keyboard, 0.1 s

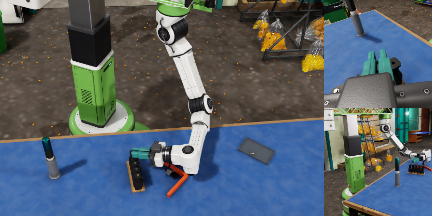R -56 1154 956, -96 21 20, 20 0 98, 8. Base. Camera 1275, 3 68 73, 100 -5 0

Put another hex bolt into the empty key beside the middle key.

> f1 s1 x8
